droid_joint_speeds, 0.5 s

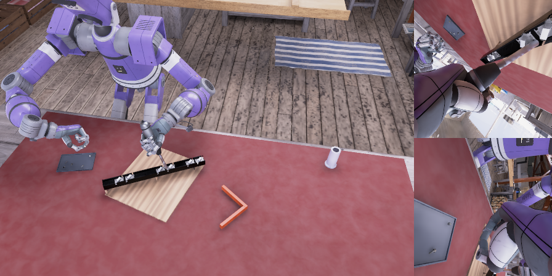R joints 94 31 -70 84 120 -77 -137, 482 18 87, 20 68 -71, -96 28 -1, 0, tips 18 39 106, 20 52 108, 6 45 64, -10 42 57. L joints 23 44 19 120 79 -48 -140, 540 318 186, 100 5 0, -4 88 48, 0, tips 36 -65 102, 20 -36 71, 6 -35 70, -9 -31 65. Torso joints 356. Base. Camera 1317 710 1082, -70 -15 -70, -21 98 -1

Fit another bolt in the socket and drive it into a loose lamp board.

[-0.65, 0.36, 0.24, 0.73, -0.31, 1.29, 0.08, 1.00, 0.000, 0.000, 0.000, 0.000, 0.000, 0.000, 0.000, 0.000, 0.000, 0.000, 0.000, 0.000, 0.34, 0.20, -0.12, 0.05, 0.19, -0.16, 0.44, 1.00, 0.000, 0.000, 0.000, 0.002, 0.000, 0.001, 0.000, 0.000, 0.000, 0.002, 0.000, 0.000, 0.000, 0.000, 0.000, 0.000]
